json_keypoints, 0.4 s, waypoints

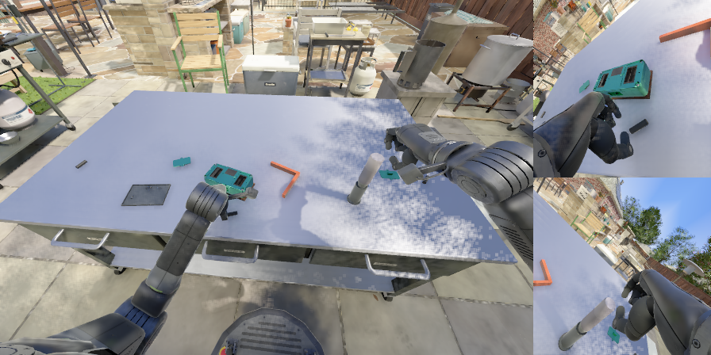R 507 -263 257, 47 1 -89, 86 21 46, 7, tips 18 31 106, 18 64 108, 7 44 74, -10 40 66, -21 39 60. L 438 185 41, 0 0 -100, -94 -34 0, 16, tips 17 -25 106, 17 -69 108, 6 -43 75, -10 -40 66, -21 -39 59. Base. Head 6 45. Camera 103 7 593, 66 7 -75, 10 -99 -1
{"right": {"points": [451.0, -263.9, 363.0, 495.0, -266.1, 250.5, 518.7, -260.4, 263.0], "thumb": [17.6, 31.1, 106.4], "index": [18.2, 63.6, 108.1], "middle": [6.6, 43.6, 73.8], "ring": [-10.0, 40.2, 66.1], "little": [-21.5, 39.5, 59.6]}, "left": {"points": [438.7, 184.6, 161.0, 421.7, 178.8, 41.1, 455.2, 190.9, 41.0], "thumb": [17.1, -25.3, 106.5], "index": [17.2, -68.7, 107.9], "middle": [6.2, -43.2, 74.5], "ring": [-9.6, -40.1, 65.8], "little": [-21.2, -39.3, 59.4]}, "base": [0.0, 0.0, 0.000], "head": [0.100, 0.782]}

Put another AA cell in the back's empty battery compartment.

{"right": {"points": [450.9, -263.9, 362.9, 494.8, -266.3, 250.4, 518.9, -260.5, 263.1], "thumb": [18.0, 31.0, 106.4], "index": [19.0, 63.2, 107.8], "middle": [6.6, 43.7, 73.6], "ring": [-9.9, 39.9, 65.5], "little": [-21.3, 39.5, 59.7]}, "left": {"points": [439.8, 182.3, 120.1, 422.9, 176.5, 0.1, 456.5, 188.6, 0.1], "thumb": [16.7, -25.1, 106.5], "index": [16.4, -68.1, 107.9], "middle": [6.2, -43.4, 74.5], "ring": [-9.6, -40.1, 66.6], "little": [-21.3, -39.4, 60.0]}, "base": [0.1, 0.1, 0.000]}
